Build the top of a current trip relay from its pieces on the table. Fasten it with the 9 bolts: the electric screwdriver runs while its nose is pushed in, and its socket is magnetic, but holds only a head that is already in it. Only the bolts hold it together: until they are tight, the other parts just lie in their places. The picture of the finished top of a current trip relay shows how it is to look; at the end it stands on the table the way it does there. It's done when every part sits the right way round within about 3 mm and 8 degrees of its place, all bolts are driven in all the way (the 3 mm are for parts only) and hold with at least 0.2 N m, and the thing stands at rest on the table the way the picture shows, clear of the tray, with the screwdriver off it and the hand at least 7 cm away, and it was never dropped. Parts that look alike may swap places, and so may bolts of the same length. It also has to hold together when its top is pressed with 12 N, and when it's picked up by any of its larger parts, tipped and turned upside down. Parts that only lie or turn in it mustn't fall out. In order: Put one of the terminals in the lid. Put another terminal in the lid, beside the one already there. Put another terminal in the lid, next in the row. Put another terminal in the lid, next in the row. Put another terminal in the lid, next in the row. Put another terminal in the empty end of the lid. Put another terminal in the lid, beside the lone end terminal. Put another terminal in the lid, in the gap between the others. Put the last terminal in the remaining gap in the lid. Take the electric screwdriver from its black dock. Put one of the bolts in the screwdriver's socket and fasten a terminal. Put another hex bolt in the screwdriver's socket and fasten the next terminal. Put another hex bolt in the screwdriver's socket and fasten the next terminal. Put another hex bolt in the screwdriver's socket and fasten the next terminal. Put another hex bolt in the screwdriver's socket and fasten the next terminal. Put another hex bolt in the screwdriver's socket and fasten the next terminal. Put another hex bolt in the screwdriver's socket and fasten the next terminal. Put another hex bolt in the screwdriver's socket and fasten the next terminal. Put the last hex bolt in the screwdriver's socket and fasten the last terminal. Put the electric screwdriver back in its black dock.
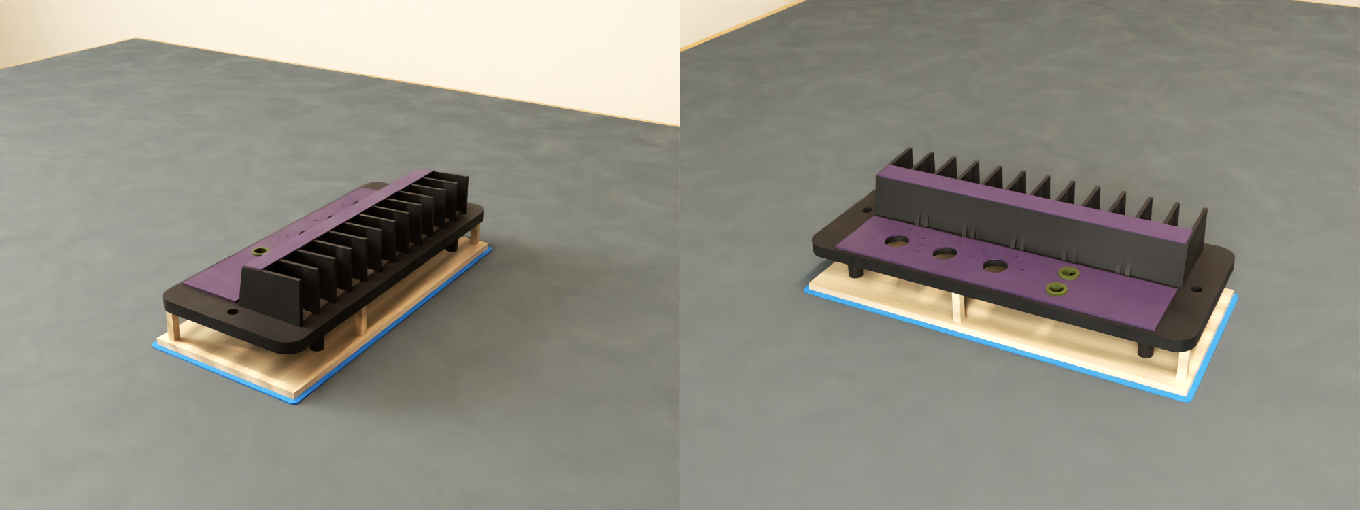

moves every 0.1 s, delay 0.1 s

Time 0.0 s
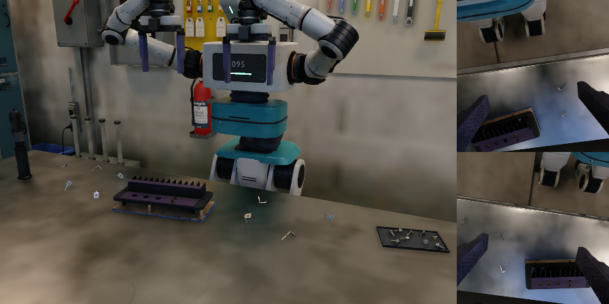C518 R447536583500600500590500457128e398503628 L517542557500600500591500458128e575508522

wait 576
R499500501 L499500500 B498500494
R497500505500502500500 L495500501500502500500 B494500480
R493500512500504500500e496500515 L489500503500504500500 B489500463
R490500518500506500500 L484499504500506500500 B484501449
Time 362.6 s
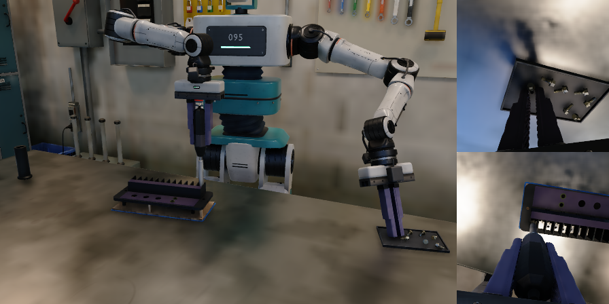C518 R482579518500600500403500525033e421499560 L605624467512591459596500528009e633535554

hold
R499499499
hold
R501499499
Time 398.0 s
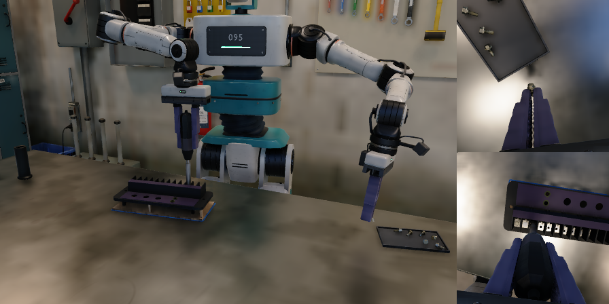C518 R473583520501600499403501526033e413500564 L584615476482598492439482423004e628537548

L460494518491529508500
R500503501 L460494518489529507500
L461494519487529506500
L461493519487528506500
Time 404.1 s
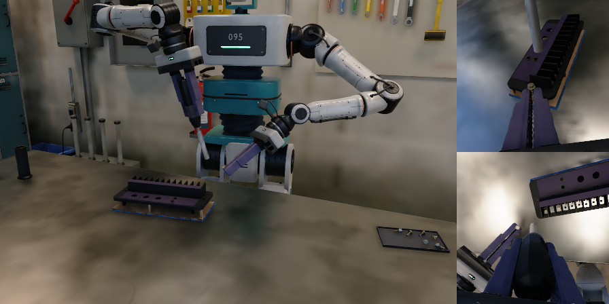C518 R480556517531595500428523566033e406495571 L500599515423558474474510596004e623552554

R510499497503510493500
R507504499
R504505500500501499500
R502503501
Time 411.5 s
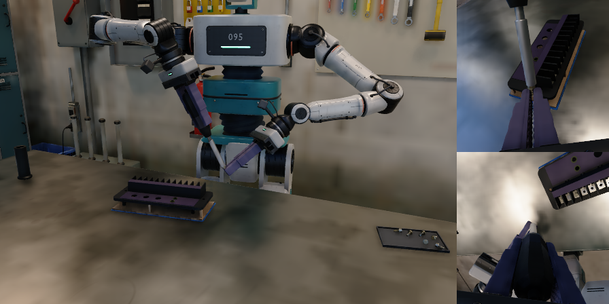C518 R485565515542591500440527575033e405502570 L500599515423558474474510596004e623552554

R501499500
R500500501
hold
R499500500
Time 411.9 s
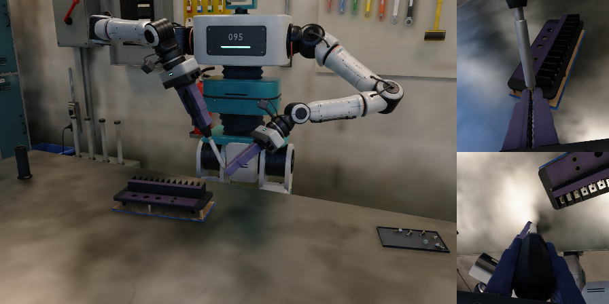C518 R485565516542591500440527575033e405502570 L500599515423559474474510596004e623552554

R498501499
R499501499
R500499498
R501498499
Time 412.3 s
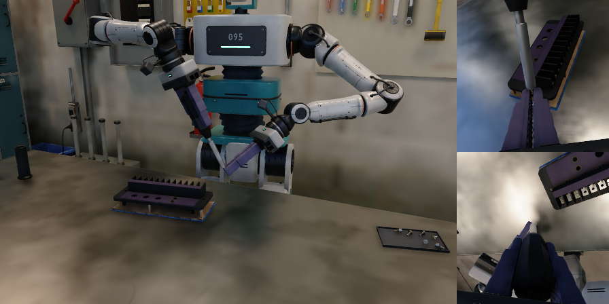C518 R485565515542591501440527575033e405502570 L500599515423558474474510596004e623552553

R502498500
R501499501
R499499501
R499499501
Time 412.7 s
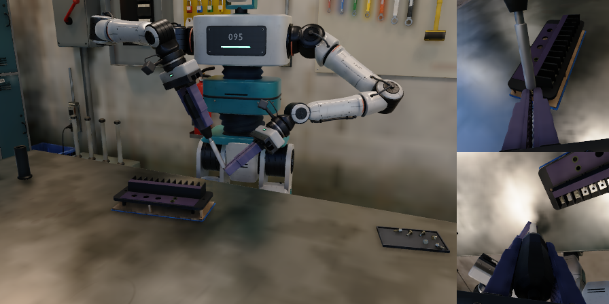C518 R486566515542591501440527575033e405502569 L500599515423558473474510596004e623552554

R500499500499499500500
R500499500495489500500
R499499500489475500500
R499500500485469500500
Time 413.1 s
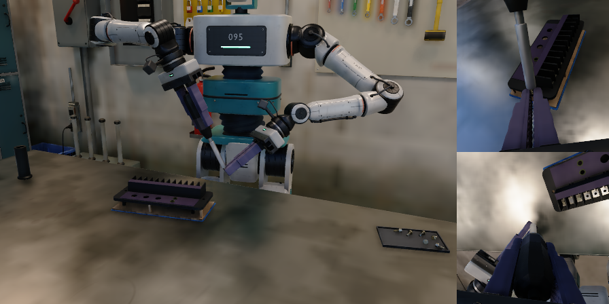C518 R485566515542591501427533560033e405503569 L500599515423558473474510596004e623552554

R499500501484468500500
R499500501485467500500e499503501
R499500500485467500500 Le500499499
R499500499485468500500
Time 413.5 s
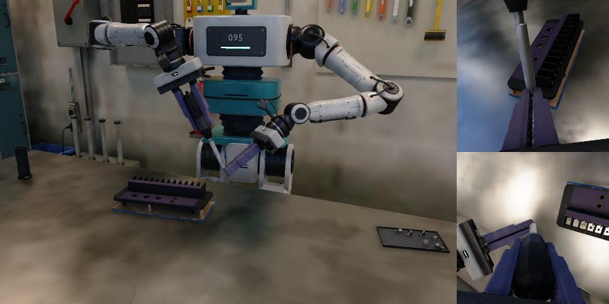C518 R485566516542591501409542508033e405505570 L500599515424559473474510596004e623552553

R499500500485469500500
R499500500490479500500
R500500500496492500500
hold
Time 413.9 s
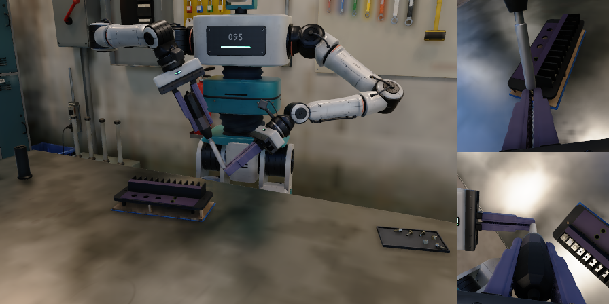C518 R485566516542591501413541474033e405507570 L500599515424559473474510596004e623551553

R500499500
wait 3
L500500500499500500514
L500500500499500500506
hold
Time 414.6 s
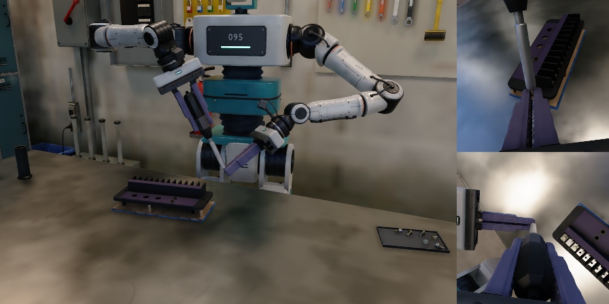C518 R485566516542591501412541474033e405507570 L500599515424559473474511596004e623552553

hold
hold
hold
R500498500 L502500501
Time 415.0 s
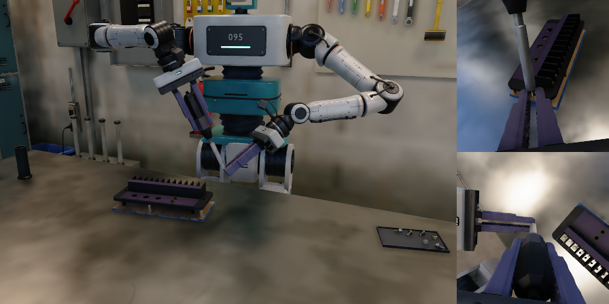C518 R485566516542591500412540474033e405507570 L500599515423558473474511596009e623552553

R498496500 L504497502
R496493501500501501500 L509495502502499500500
R492491502501504503500 L518495501506496500500
R488492503503507506500 L526497497511493499500
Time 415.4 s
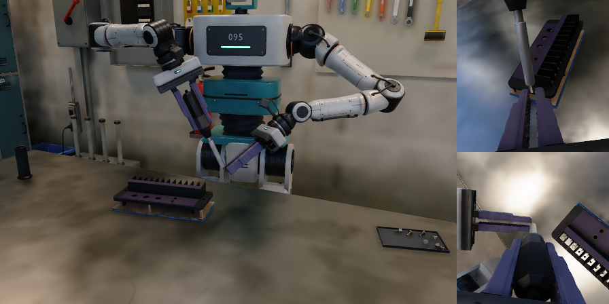C518 R484565516541591500411539475033e404505570 L503598516424559473473508596009e627548555

R484496505504512510500 L532501493518489498500
R482500506505516514500 L535504488522485497500
R480501507505519516500 L538506485524482497500
R480502507504520516500 L539507484525480496500
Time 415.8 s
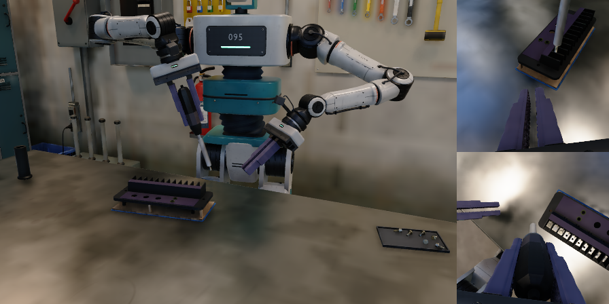C518 R476564518524597500403524497033e406498570 L517598512431569477454483587009e633539556

R483504507502518515500 L538507484524479495500e506484499
R486506506501515512500 L537507485523478495500
R491508504501510508500 L538507484522477495500
R495508502501505505500 L538507483522477494500
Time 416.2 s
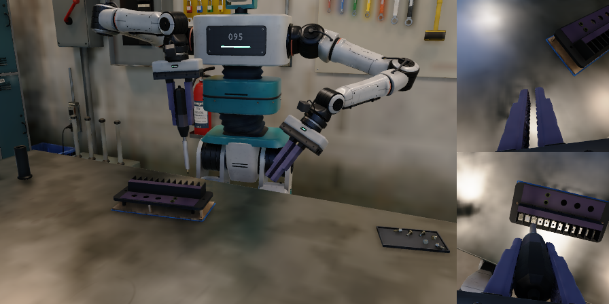C518 R469567521503600499403504523033e409494568 L535601504442580484428460556009e635533556

R498506501 L538507483521476493500
R500503500 L538506484519475492500
L538505485518475492500
L539505485517474492500
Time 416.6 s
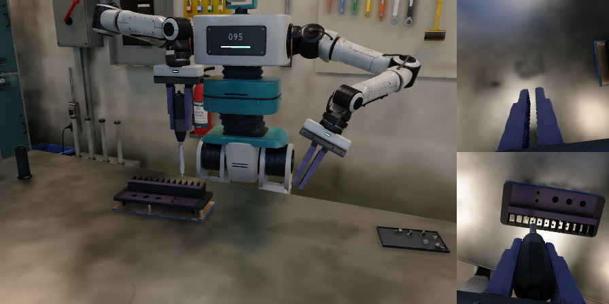C518 R468569521500600500403500526033e409495568 L552604497456589491410457511009e635532554

L539505485516473491500
R500499500 L540505485514473490500
L541506485513473489500
L541507485513472489500
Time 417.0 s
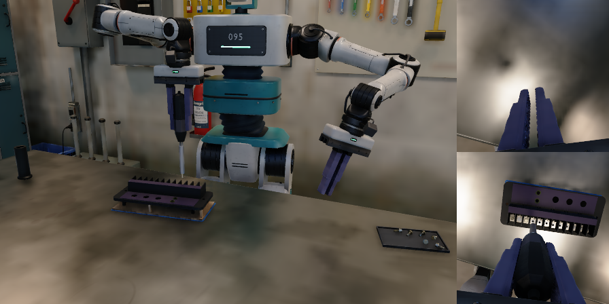C518 R468569521500600500403500525033e409495568 L570606490471596498411472464009e632532551

L540506484511472489500
L540506484509472488500
L541505485509471487500
L540504485508472487500
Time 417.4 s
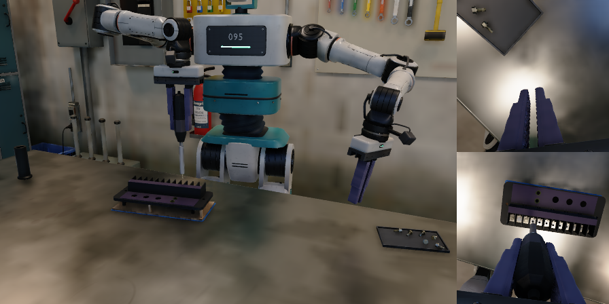C518 R468569521500600500403500525033e409495568 L588609483487599506434496425009e628533546

L537505486506474487500
L532508488504477488500
L523511491502483491500
L514512494501490494500
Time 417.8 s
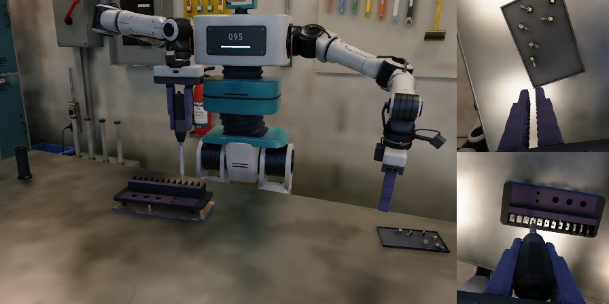C518 R468569521500600500403500525033e409495568 L603612478501599513467512406009e621535540

L507510497500496497500
L502507498
L500504499
hold
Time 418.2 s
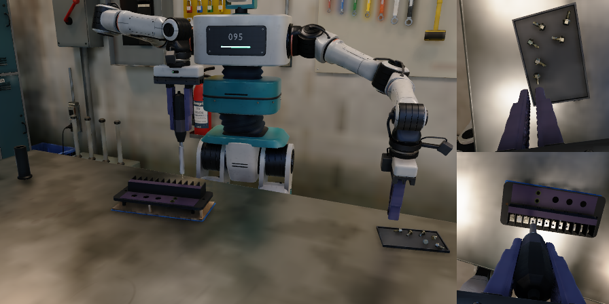C518 R468569521500600500403500525033e409495568 L606616477504599514474514405009e619536539

hold
hold
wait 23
R500500500
R500502500 L500503499
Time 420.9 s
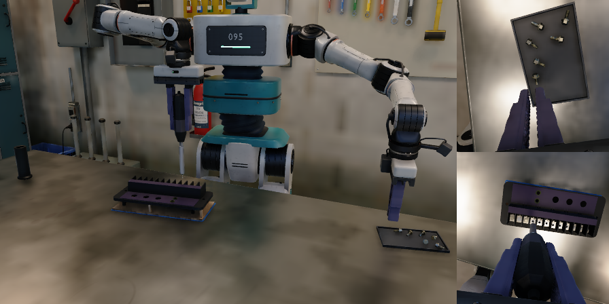C518 R468570521500600500403500525033e409495568 L606616476504599513473514405009e620536539

R500506500 L501506499
R501510500 L502509498
R501512500 L502512498
R500512500 L501512498
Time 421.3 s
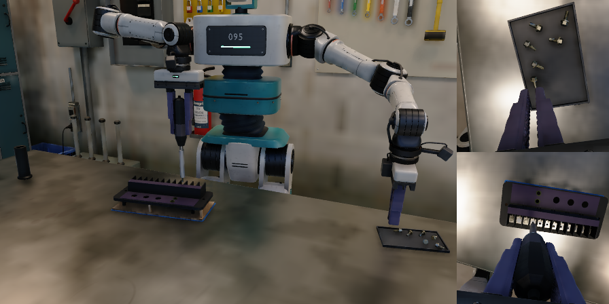C518 R468574521500600500403500525033e410497567 L606620476504599513473514405009e618537538

R500511500 L501511499
R501509501 L500509500
R501506501 L501507500
R500503500 L501504500
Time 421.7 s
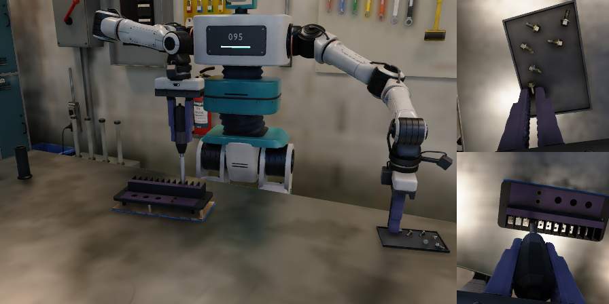C518 R469579521500600500403500525033e410499567 L607624475504599513473514405009e616539538

R500502500
R500501500
R500501500 L500500500500500500491
R499500500
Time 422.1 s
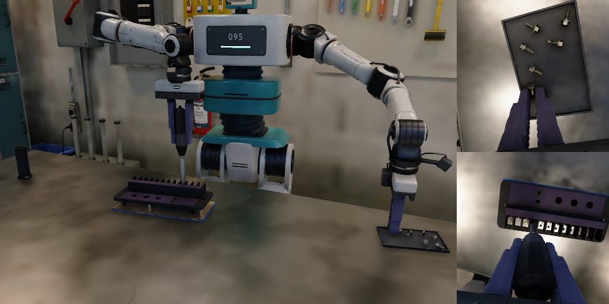C518 R469580521500600500403500525033e410500566 L607625475504599513473514405009e616539538

hold
hold
R501499499
R502499499
